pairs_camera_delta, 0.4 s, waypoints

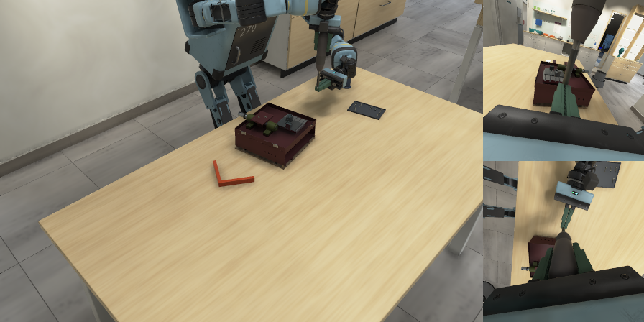R 312 -439 1620, 1 79 62, 96 16 -22, 36. L 320 -303 1738, -72 50 -48, -70 -45 56, 1. Base. Camera 1768, 0 -78 -62

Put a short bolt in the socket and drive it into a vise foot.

R: position x=+0 y=-2 z=-2 rotation rx=+0.2 ry=+0.0 rz=+0.0 grip=-36 | L: position x=+0 y=-2 z=-1 rotation rx=-0.3 ry=-0.2 rz=+0.2 grip=-1 | base forward=+0 left=+0 turn_left=+0.0
